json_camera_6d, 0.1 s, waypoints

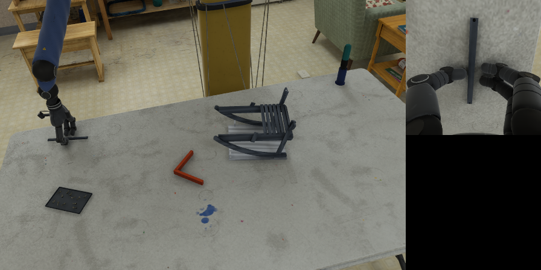R -616 14 1609, 6 75 66, -1 -66 75, 26, tips 0 -25 159, 15 23 160, -15 23 160. Base. Camera 1038, -7 -75 -66
{"arm": {"position": [-0.616, 0.014, 1.609], "rotation": [-0.998, 0.049, 0.033, -0.008, -0.660, 0.751], "gripper": 0.026, "thumb": [0.000, -0.025, 0.159], "index": [0.015, 0.023, 0.160], "middle": [-0.015, 0.023, 0.160]}, "base": [0.000, 0.000, 0.000]}

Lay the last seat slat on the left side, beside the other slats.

{"arm": {"position": [-0.616, 0.015, 1.610], "rotation": [-0.998, 0.047, 0.033, -0.006, -0.663, 0.749], "gripper": 0.017, "thumb": [0.000, -0.019, 0.159], "index": [0.015, 0.018, 0.160], "middle": [-0.015, 0.018, 0.160]}, "base": [0.000, 0.000, 0.000]}
